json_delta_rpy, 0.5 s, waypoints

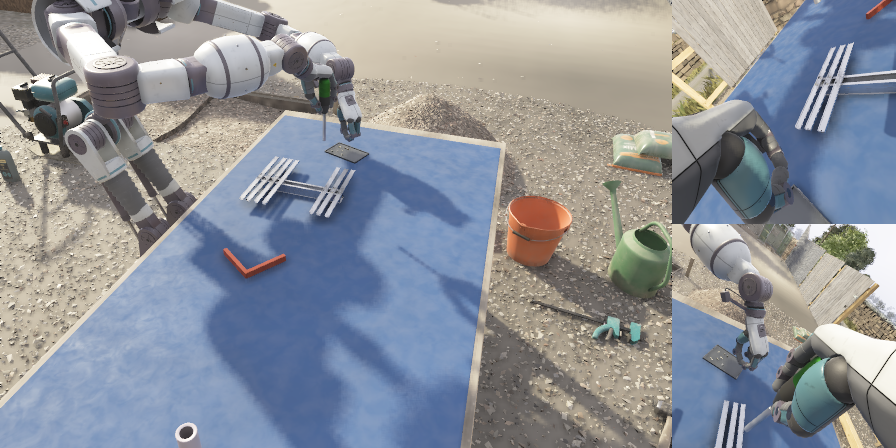R 746 -23 330, 13 15 -98, 33 92 19, 15, tips 22 43 152, 34 74 154, 9 82 154. L 763 223 98, -1 0 -100, -72 70 1, 0, tips 24 -50 133, 28 -65 135, 9 -54 84. Base. Camera 1220 -1434 968, -23 77 -59, 95 30 2

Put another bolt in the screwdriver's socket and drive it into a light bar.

{"right": {"position": {"x": 2.9, "y": 31.7, "z": 4.6}, "rotation": {"roll": -0.4, "pitch": 0.4, "yaw": 11.5}, "grip": 0.00, "thumb": {"thumb_x": 1.2, "thumb_y": 22.9, "thumb_z": -9.0}, "index": {"index_x": -2.6, "index_y": -9.3, "index_z": -3.3}, "middle": {"middle_x": -0.5, "middle_y": -14.1, "middle_z": -5.1}}, "left": {"position": {"x": -3.7, "y": -9.2, "z": 14.9}, "rotation": {"roll": 2.4, "pitch": -9.8, "yaw": 21.2}, "thumb": {"thumb_x": 0.5, "thumb_y": -2.1, "thumb_z": -1.0}, "index": {"index_x": -0.1, "index_y": 1.7, "index_z": -1.2}, "middle": {"middle_x": -0.1, "middle_y": 0.0, "middle_z": 0.7}}}
